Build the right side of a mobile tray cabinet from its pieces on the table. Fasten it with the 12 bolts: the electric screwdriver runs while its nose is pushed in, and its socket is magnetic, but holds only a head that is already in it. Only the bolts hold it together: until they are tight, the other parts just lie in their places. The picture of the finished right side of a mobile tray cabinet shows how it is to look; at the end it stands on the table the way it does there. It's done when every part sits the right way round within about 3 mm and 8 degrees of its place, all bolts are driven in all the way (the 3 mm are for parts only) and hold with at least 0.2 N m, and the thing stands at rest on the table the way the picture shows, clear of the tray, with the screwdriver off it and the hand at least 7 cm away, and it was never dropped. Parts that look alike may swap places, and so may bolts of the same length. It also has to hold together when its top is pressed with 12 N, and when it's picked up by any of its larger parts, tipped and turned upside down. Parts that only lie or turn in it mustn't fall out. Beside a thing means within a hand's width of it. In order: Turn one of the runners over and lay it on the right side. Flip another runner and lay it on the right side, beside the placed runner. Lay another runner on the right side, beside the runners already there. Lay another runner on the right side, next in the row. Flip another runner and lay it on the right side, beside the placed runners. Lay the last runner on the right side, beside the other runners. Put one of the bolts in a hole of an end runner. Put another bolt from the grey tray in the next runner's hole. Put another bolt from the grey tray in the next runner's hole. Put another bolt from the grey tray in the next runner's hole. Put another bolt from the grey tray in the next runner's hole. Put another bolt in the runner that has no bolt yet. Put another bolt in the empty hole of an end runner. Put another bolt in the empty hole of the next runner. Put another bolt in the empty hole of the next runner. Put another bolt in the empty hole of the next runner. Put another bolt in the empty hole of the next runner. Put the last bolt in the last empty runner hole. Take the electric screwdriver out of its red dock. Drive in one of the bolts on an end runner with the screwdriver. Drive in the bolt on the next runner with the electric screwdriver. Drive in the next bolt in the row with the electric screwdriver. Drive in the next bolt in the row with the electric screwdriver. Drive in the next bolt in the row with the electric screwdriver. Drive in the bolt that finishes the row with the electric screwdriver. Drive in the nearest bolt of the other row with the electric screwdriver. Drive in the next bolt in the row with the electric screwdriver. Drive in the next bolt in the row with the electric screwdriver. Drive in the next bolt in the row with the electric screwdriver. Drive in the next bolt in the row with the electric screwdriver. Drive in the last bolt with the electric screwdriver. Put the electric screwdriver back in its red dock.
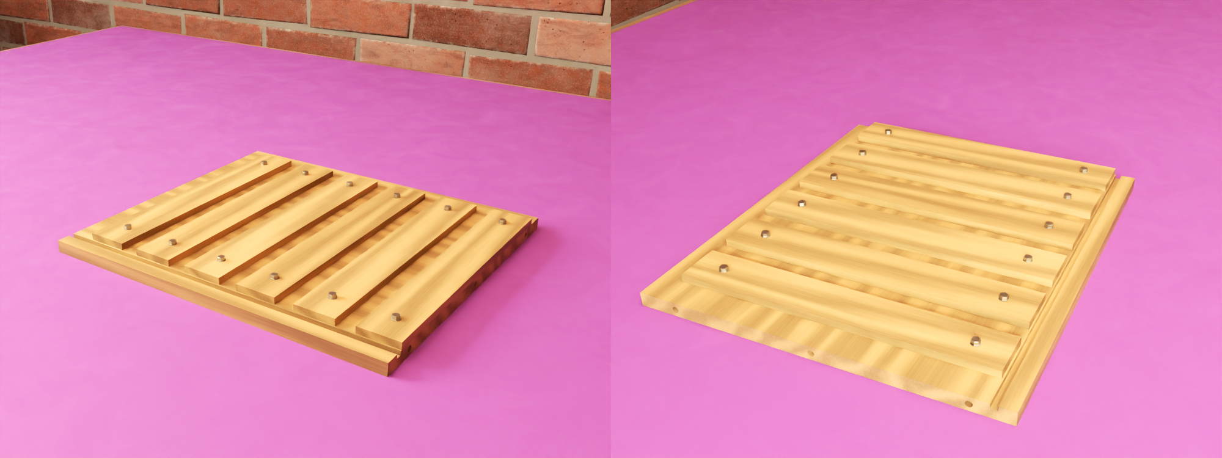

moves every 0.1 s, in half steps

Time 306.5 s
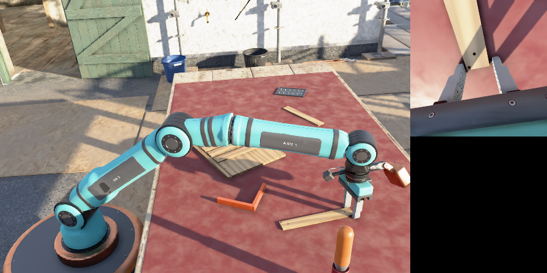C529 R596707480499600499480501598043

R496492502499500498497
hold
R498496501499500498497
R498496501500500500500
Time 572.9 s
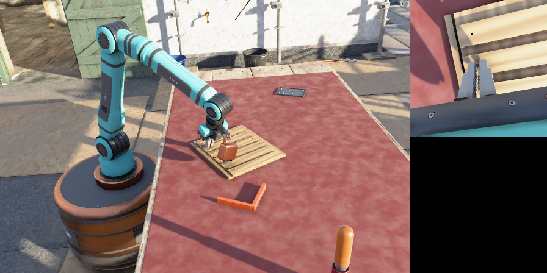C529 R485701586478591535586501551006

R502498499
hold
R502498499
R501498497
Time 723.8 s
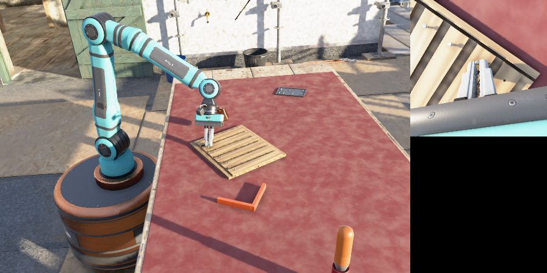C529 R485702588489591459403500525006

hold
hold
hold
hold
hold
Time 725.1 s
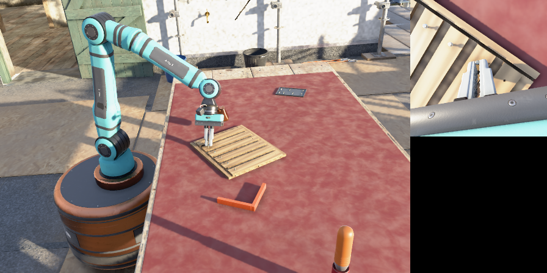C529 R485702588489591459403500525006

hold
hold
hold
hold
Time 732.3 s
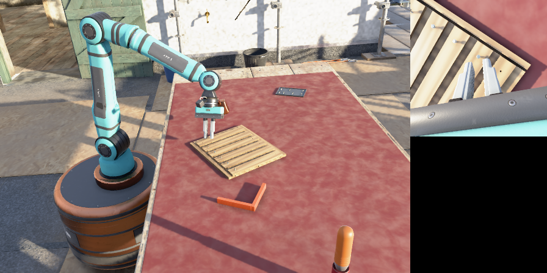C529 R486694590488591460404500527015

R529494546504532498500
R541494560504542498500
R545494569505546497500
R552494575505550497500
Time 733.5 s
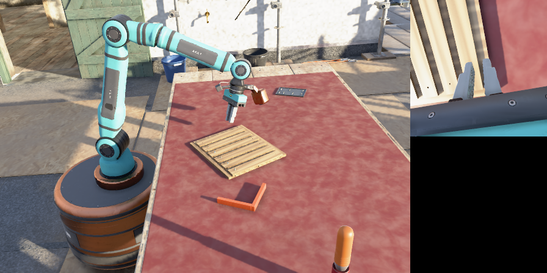C529 R509692621473595482449501586015

R555498575504552494500
R557498575504552494500
R557500575502552495500
R559498574502552495500
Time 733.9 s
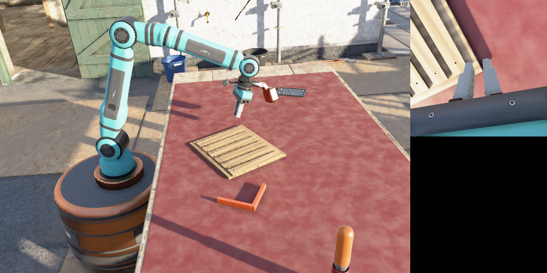C529 R519693634472596492479502598015

R560498571501550493500
R559498569501550493500
R559498569501550493500
R557502570501550493500
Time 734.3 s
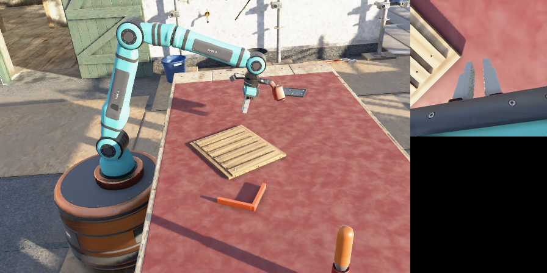C529 R527693643474597499503502600015

R558502572501550493500
R557502570498550492500
R558502567498550492500
R558500567499550494500
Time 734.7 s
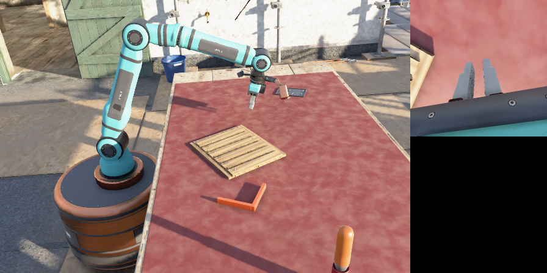C529 R538694655480598505533502594015

R557498570499550494500
R557496570497550495500
R556498573497550495500
R555498571497550495500
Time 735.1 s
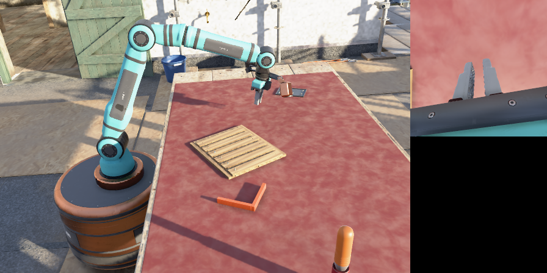C529 R546694666485598509557502582015

R554498569497550495500
R554498569496550496500
R556496568496550496500
R556496568496550496500
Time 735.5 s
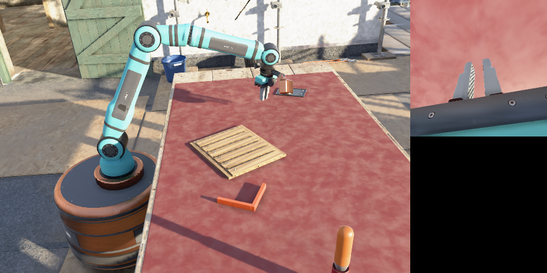C529 R554694676489599510575502566015

R556494568495550494500
R556498568496552496500
R557498570494552496500
R560500568494554496500
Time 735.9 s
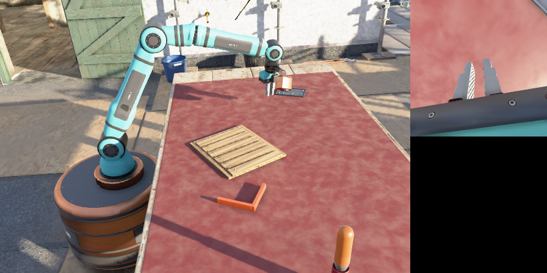C529 R563693686495599509590501543015

R562502567494552496500
R562504567495554498500
R560504567495552498500
R560504568495554498500
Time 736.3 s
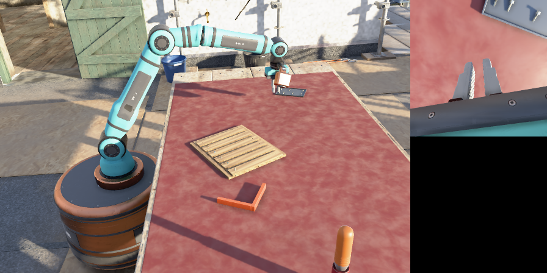C529 R574694699499600506599500512015

R560504568493552499500
R560504571494552501500
R557502570494550501500
R554504569496548500500
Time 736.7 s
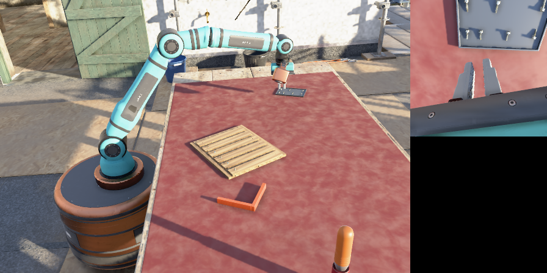C529 R583695710500600502599500484015

R552506566496548500500
R551510562496546500500
R549514558495546503500
R540516545496536502500
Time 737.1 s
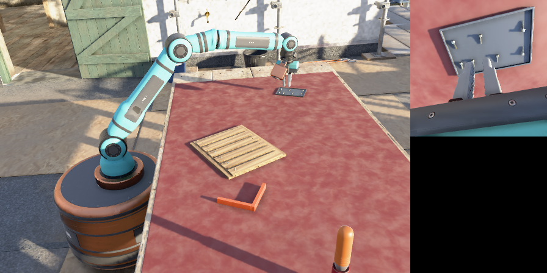C529 R591697720501600499591499459015

R528514531498526501500
R514510515
R507506505
R503502501500502500500
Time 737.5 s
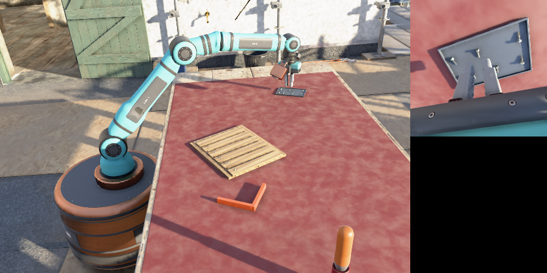C529 R594699723500600499588499452015

R500500500
hold
hold
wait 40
R499496498500500500497
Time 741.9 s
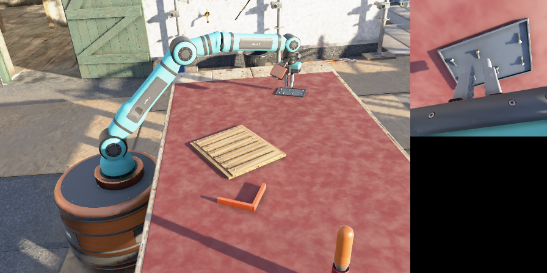C529 R594699723500600499587499451015

R502502504
R507512510
R512522516
R513528518
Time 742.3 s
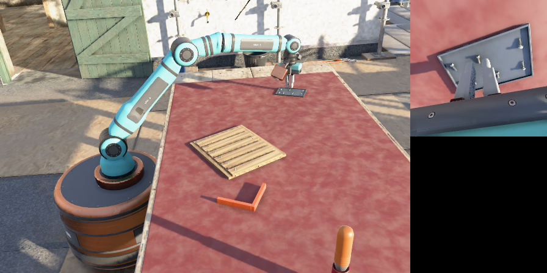C529 R596702725500600498587499451012

R510526515
R504522509500500500503
R502514504
R500508500502500499496
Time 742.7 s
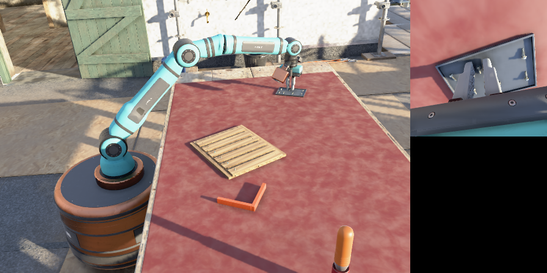C529 R597705726500600498587499451015

hold
hold
hold
R497498499500500500489
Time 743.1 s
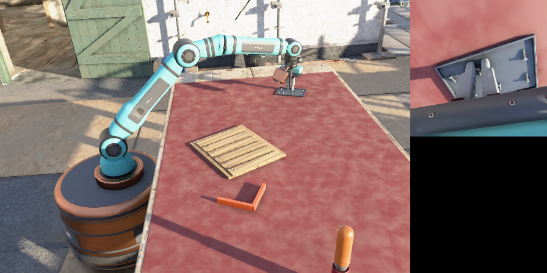C529 R597706726500600499587499451006

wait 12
R499496498
R499492498
R498488496
R496480491
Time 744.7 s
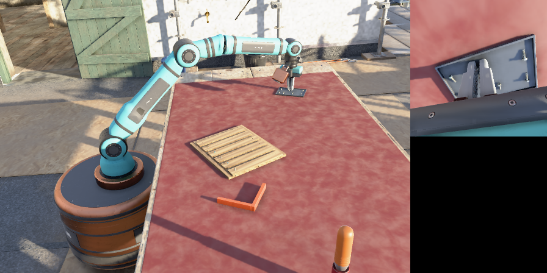C529 R597706726500600499587499451006

R490474485
R486476480
R486482480
R489490483
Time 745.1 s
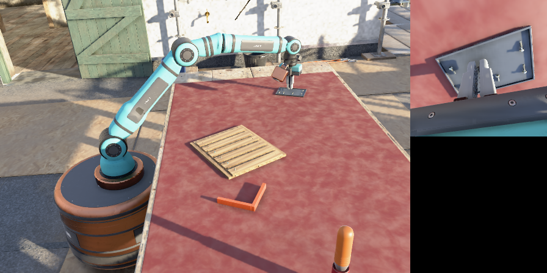C529 R595703724500600499587499452006

R494494487500498500500
R496496493500482500500
R496494497500460500500
R497496499500428500500
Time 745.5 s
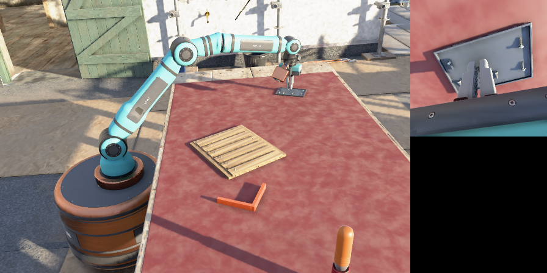C529 R595702723500600499591500458006

R497496499500400500500
R497496499499380498500
R497496499499372498500
R497496499501368497500
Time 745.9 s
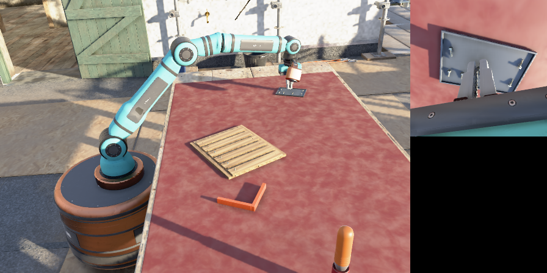C529 R595702723500600498599500515006

R499498498500368500500
R499498498500368500500
R499498498500368500500
R499496498502368499500
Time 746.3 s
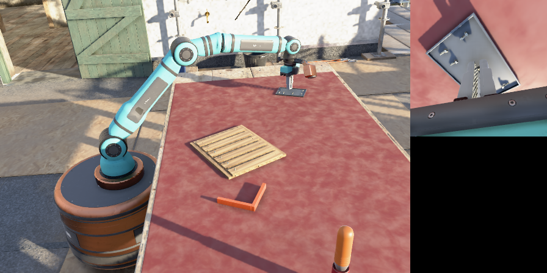C529 R595702723500600498565502576006

R498496496502368499500
R498496496502368499500
R496496497502366499500
R496496497502366499500
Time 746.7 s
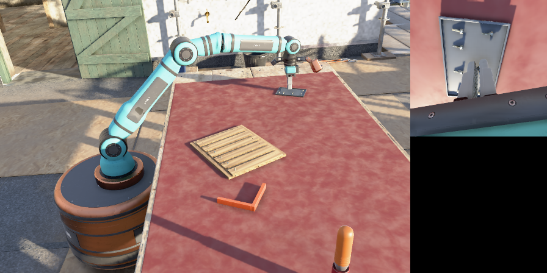C529 R595702723500600498499502600006

R497496499500366500500
R499496498500368500500
R500494500500370500500
R500496500500386500500
